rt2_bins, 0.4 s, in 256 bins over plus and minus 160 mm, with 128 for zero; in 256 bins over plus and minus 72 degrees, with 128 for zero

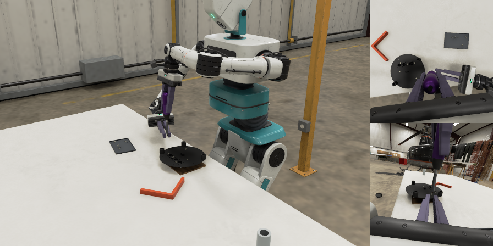R 364 -115 74, 29 95 -14, 96 -29 0, 12. L 376 -89 210, 18 0 -98, 5 -100 1, 33. Base. Camera 1081 1237 751, -48 -79 -38, -85 52 -2

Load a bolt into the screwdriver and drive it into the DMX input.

0 129 118 127 127 134 127 225 131 144 127 128 128 128 209 128 128 128
